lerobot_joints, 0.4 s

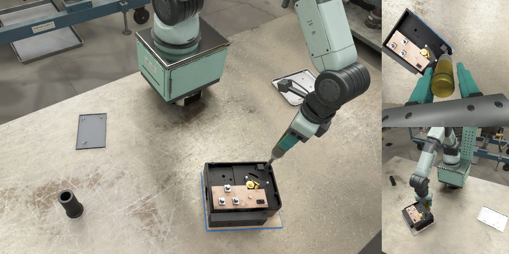R joints -9 38 -9 93 6 58 -23, 490 -6 247, -14 -1 -99, -35 93 4, 42. Camera 662 -489 829, -46 40 -80, 57 82 8
{"j1.pos": -9.0, "j2.pos": 37.6, "j3.pos": -9.1, "j4.pos": 92.9, "j5.pos": 6.5, "j6.pos": 58.3, "j7.pos": -23.2, "grip.pos": 45}

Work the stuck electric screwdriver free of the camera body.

{"j1.pos": -9.9, "j2.pos": 38.0, "j3.pos": -10.7, "j4.pos": 93.3, "j5.pos": 8.5, "j6.pos": 57.6, "j7.pos": -16.7, "grip.pos": 45}
